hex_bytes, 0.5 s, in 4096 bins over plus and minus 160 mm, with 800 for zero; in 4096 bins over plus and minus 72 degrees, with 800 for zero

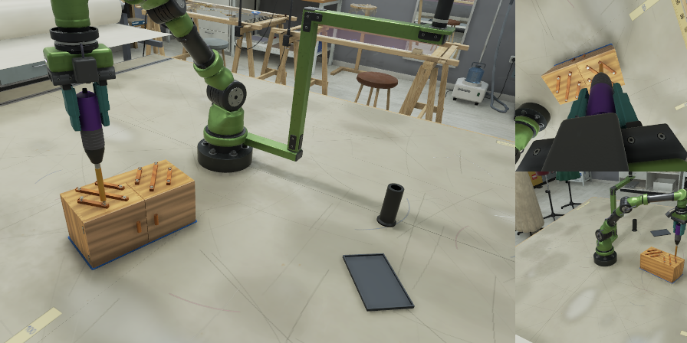R -275 285 631, 2 100 -2, -83 0 -55, 37. Camera 1348, 3 51 86, 100 -6 0

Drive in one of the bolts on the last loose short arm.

7F87F9825800800800B6E
